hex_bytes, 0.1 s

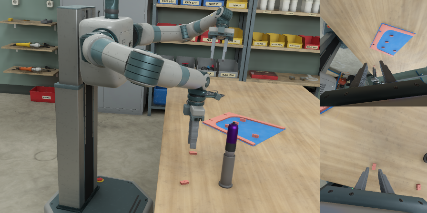R 161 584 1266, 0 100 0, 9 0 -100, 34. L 312 332 1763, -14 80 -59, 97 0 -23, 46. Base. Camera 632, 2 33 94, 100 -6 0

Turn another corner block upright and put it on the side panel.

7FF8038098077F9820C97800800800800800800A4F800800800
